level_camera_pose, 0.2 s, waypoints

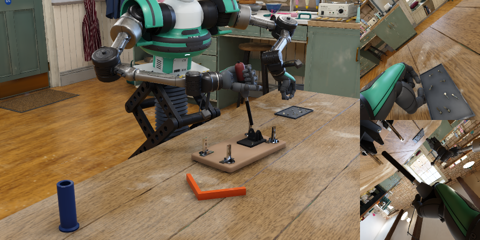R 257 361 1499, 93 -13 -35, 36 12 92, 0, tips 35 63 103, 20 37 69, 5 35 70, -9 30 67, -21 29 65. L 443 548 1944, 6 100 -5, -62 0 -78, 4, tips 17 -33 106, 18 -61 108, 6 -43 74, -10 -40 66, -22 -39 60. Base. Camera 594, 0 31 95, 100 1 0
R564590625593487465536512592000t500500500i500500500m500500500r500500500l500500500 L611637736506600495438500422004t500500500i500500500m500500500r500500500l500500500 B500500500

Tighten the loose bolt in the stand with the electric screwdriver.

R569592613584505445553519583000t499502499i501507486m500508487r499510483l500510482 L611637736506600494437499422003t500499500i501501500r500500499 B500501500
